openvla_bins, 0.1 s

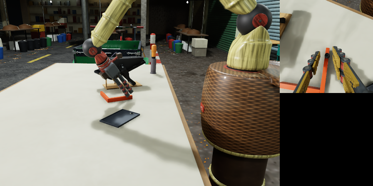R -72 -13 1148, 48 65 58, 57 27 -77, 36. Base. Camera 400, 1 -95 -31

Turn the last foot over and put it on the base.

129 127 128 115 124 143 54 128 128 128
